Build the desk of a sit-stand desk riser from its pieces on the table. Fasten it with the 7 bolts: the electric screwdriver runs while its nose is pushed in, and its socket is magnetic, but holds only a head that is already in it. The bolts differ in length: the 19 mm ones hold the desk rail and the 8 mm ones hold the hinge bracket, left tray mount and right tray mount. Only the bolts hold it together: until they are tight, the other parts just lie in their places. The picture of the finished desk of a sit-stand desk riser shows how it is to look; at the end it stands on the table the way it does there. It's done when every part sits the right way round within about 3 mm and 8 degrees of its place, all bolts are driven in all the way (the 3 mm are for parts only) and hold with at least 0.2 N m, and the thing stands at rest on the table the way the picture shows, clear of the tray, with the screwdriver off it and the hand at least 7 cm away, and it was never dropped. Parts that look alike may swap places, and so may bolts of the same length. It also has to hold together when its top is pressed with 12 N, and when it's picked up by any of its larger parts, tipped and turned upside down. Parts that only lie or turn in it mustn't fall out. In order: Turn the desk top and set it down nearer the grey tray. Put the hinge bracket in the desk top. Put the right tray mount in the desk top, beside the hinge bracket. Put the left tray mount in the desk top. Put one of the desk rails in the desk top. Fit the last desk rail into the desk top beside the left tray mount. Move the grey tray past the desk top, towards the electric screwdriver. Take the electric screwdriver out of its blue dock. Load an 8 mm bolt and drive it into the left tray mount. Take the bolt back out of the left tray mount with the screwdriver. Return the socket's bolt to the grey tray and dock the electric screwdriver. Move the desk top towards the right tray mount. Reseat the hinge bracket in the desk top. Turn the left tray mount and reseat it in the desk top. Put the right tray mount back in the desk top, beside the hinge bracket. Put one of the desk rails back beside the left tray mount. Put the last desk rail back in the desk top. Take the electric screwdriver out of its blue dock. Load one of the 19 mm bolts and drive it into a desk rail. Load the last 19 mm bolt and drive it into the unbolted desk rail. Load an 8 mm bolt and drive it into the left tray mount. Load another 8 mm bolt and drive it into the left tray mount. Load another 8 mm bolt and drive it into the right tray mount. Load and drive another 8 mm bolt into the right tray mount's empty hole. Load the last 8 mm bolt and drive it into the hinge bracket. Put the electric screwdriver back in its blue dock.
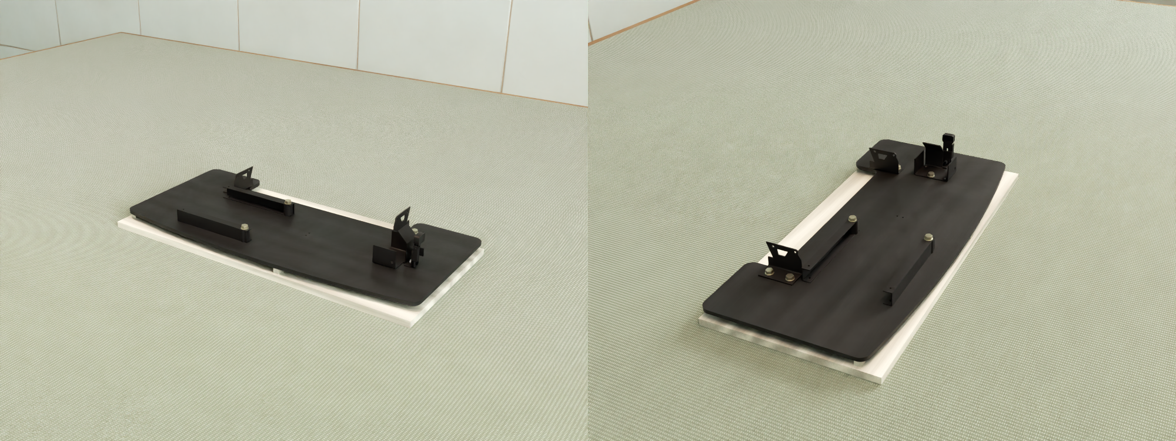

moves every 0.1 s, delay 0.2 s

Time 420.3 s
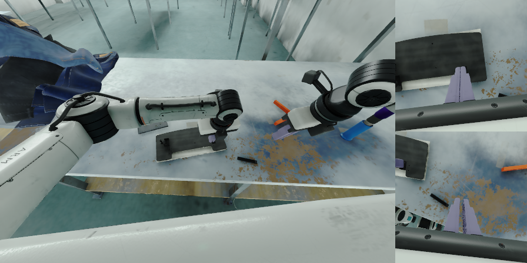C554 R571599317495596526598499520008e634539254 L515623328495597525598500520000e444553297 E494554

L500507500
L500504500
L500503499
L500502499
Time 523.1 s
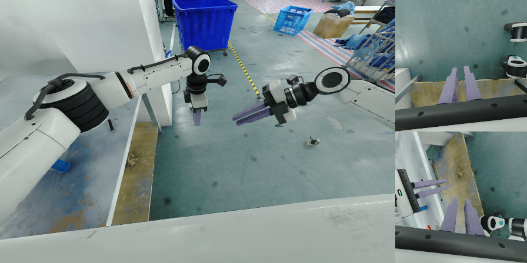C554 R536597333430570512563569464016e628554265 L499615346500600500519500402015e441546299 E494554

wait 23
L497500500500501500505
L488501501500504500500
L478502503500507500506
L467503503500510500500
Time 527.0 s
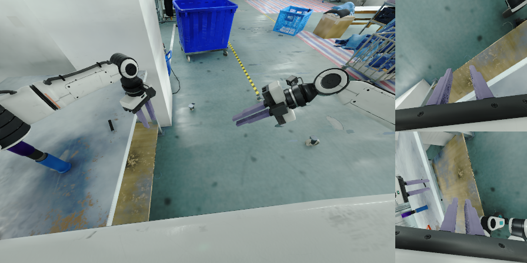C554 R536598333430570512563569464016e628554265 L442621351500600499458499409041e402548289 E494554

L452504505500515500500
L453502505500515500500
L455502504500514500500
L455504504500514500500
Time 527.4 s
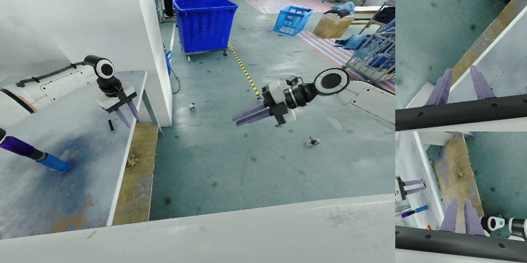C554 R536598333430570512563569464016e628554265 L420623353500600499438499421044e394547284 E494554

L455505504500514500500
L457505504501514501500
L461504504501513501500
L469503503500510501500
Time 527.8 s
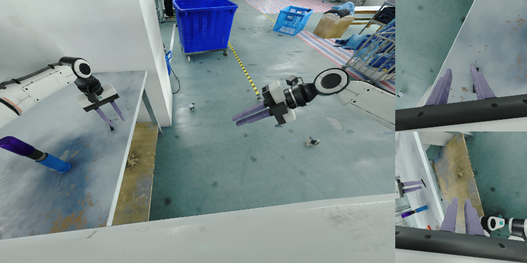C554 R536598333430570512563569464016e628554265 L403624355501600499425500434044e391548281 E494554

L480502502500506500500
L491501501500503500500
L497500500
hold
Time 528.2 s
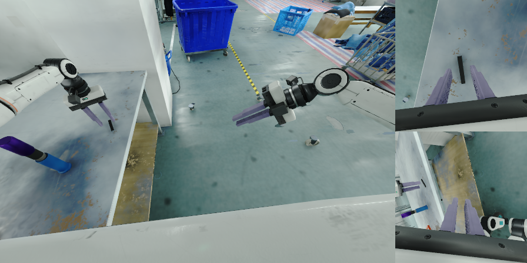C554 R536598333430570512563569464016e628554265 L389625356501600499416500446044e392548282 E494554

hold
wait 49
L500500500500500500480
L502505499
L504512497
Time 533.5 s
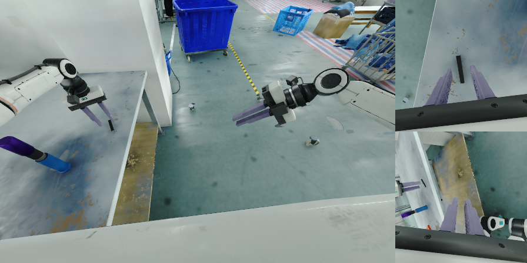C554 R536598333430570512563569464016e628554265 L388625356500600499415500447044e392548282 E494554

L504516496
L502515497
L501512498
L501509500
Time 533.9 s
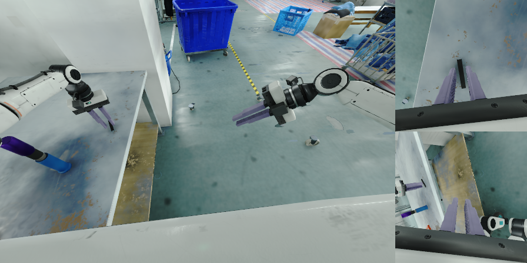C554 R536598333430570512563569464016e628554265 L390631355500600499415500447024e391550281 E494554

L500507501
L500506500
L500504500
hold
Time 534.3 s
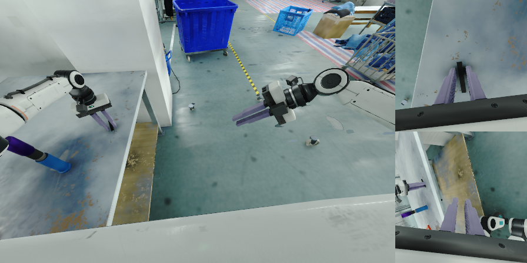C554 R536598333430570512563569464016e628554265 L390635355500600499415500447024e392552281 E494554

hold
L500501500500500501476
hold
hold
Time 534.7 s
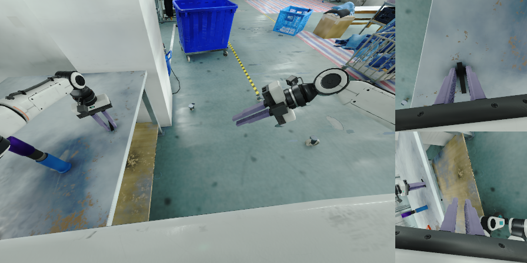C554 R536598333430570512563569464016e628554265 L390635355500600499415500447024e392553281 E494554

hold
hold
hold
hold
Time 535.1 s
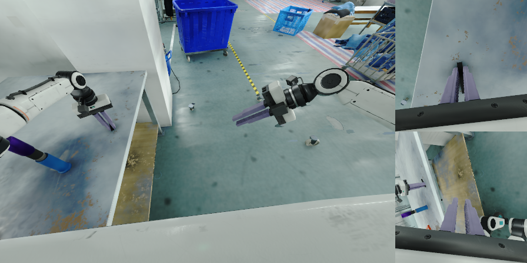C554 R536598333430570512563569464016e628554265 L390635355500600499415499447011e392553281 E494554

L499501500500500500500
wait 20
R499500500500500500506
R492500502500495500500 L500493500e496493499
R482500503500489500516 L500483499
R470500506500482500500 L508474499501500498500
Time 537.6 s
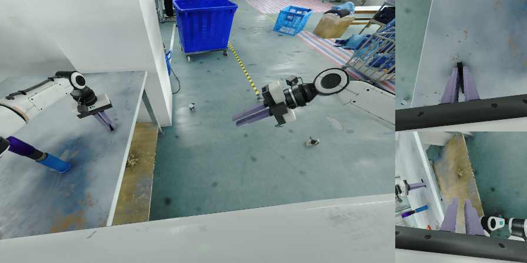C554 R536598333430570511563569465016e628554265 L390635355500600499415499447010e392553281 E494554

R460500508500476500527 L517470496501500496500
R456501509500473500500 L530478492502499493500
R456501510501472500500 L541488490503499491500
R456501509501472500500 L547494488503500490500
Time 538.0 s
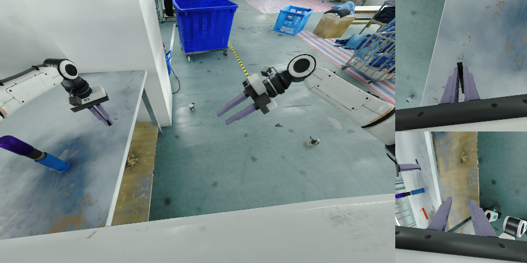C554 R521597336429570489571569485043e616561281 L395623353503600502415503447010e387547278 E494554

R457501508501473500500 L549494487503500489500e490501488
R461503505501477500500 L548494487503499489500
R467505502501482499500 L546494488503499489500
R477509498501489499500 L547494487503500489500
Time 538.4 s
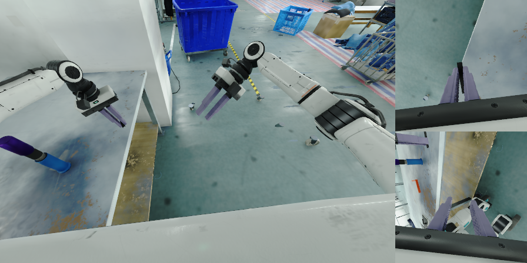C554 R502598340439569461569570516043e587562302 L416620348517598507418518446010e382548272 E494554

R486511495 L547492487503500489500
R495508496 L548492487503500489500
R499503499 L548493489504500489500e498504496
L547494490503499489500
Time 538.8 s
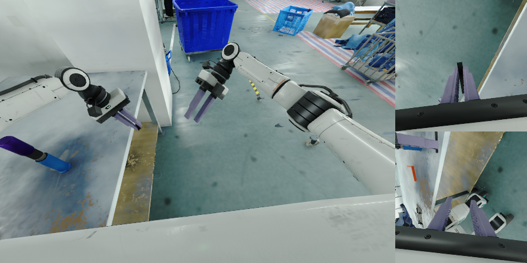C554 R493602339446570453567569527043e569559307 L436617342533594512422534447010e379550268 E494554

L546494490503499490500
L546494489504500490500
L546493488504500489500
L546493488503500489500e503507501
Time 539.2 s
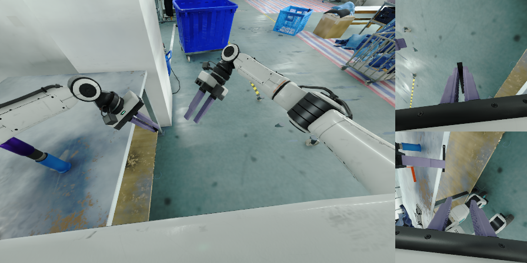C554 R493602339446570454567569526043e570560307 L454615338545588516428546448010e379553267 E494554

L545493488504499490500
R500500500 L545493488504499490500
L544493488503500490500
L535493490502500492500
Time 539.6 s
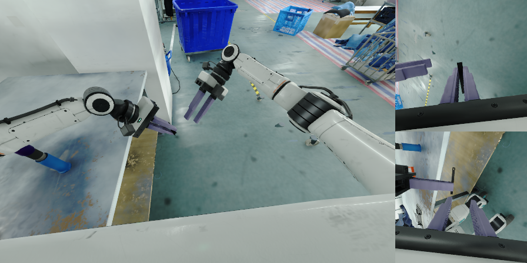C554 R493602339446570454567569526043e570560307 L477612332559578522438561451010e380556267 E494554

L524494493502500495500
L513497496501500497500
L505499498
hold
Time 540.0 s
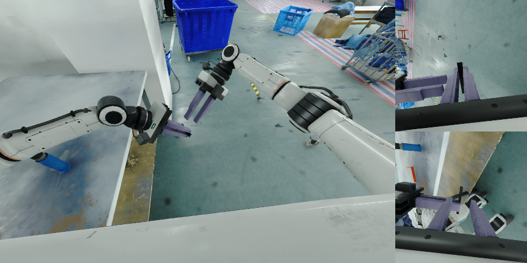C554 R493602339446570454567569526043e570560307 L490609328566571525444568453010e383561269 E494554

hold
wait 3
B494500500
B484500500
L500499499501500500500 B472500500
